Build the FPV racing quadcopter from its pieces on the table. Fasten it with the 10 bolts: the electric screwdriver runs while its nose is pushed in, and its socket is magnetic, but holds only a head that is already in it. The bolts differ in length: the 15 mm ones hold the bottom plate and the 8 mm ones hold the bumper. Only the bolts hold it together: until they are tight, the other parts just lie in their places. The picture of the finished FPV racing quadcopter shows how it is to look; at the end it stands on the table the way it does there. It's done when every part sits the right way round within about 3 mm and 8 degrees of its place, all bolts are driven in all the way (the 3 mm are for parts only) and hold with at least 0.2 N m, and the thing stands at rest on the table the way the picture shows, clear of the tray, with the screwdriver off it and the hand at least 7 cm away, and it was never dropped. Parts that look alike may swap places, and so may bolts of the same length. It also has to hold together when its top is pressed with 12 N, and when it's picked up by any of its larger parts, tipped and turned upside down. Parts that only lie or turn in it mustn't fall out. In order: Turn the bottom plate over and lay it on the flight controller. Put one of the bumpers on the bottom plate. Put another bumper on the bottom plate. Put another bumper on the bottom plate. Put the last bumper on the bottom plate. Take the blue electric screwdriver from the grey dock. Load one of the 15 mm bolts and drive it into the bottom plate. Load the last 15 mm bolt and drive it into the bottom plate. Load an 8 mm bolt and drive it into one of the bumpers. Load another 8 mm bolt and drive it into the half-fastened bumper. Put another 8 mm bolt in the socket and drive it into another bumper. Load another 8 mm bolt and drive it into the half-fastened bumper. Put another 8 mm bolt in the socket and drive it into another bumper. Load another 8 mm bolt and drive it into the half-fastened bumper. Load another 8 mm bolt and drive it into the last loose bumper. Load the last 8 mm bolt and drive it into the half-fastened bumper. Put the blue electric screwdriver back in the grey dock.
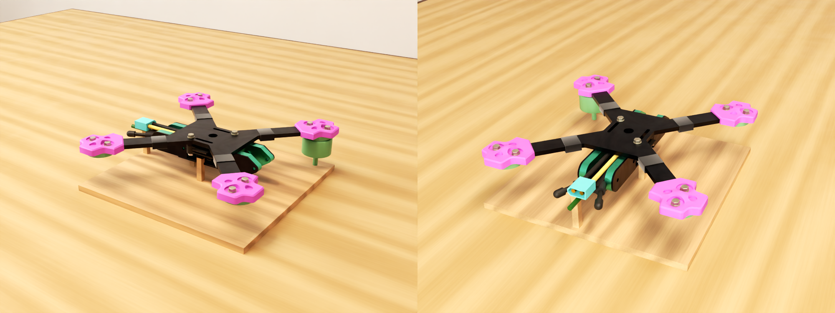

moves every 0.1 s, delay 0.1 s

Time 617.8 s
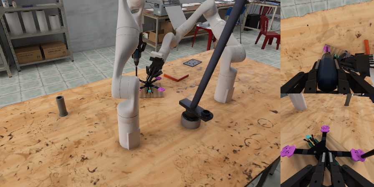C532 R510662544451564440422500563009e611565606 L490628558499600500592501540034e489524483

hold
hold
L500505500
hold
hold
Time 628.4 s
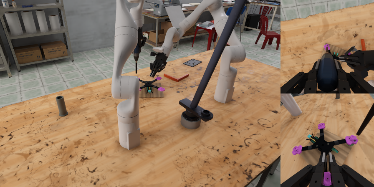C532 R517657552453568444439521576008e614554601 L490620557499600500592501540034e486522481

R523496526490522480500 L500499500
R524498526490522479500
R523499526490523479500
R521499524491523481500
R521500523492522482500
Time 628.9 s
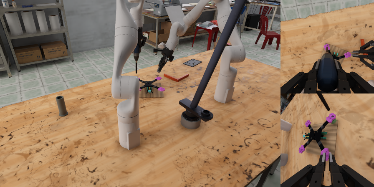C532 R529656566458575450488551585008e616540591 L490620558499600500592501540034e486522481

R522501523492523482500
R522500525492524481500
R523500525493525481500
R524500524493526482500
R524501523493526483500
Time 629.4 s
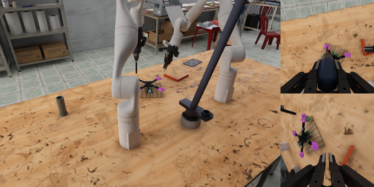C532 R541656579463582456543557570008e613532583 L490620558499600500592501540034e486522481

R524500524493526483500
R523500523494525484500
R522501524495525485500
R523502524495526485500
R523501524495527484500
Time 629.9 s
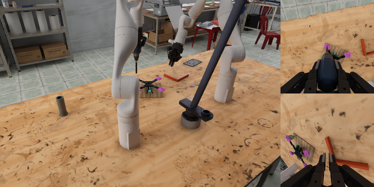C532 R554656592468587463584544532008e610528578 L490620558499600500592501540034e486522481

R523500525495528485500
R522500525495528485500
R523501525496529486500
R522501524497529486500
R523501525497529487500
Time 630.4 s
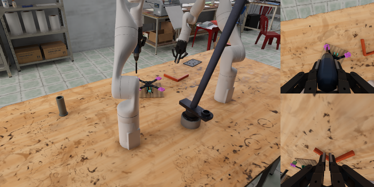C532 R566656605475592470596520479008e605527576 L490620557499600500592501540034e486522481

R522501524497529488500
R523502523498528488500
R522501522498528489500
R522500524498529489500
R524501526499530489500
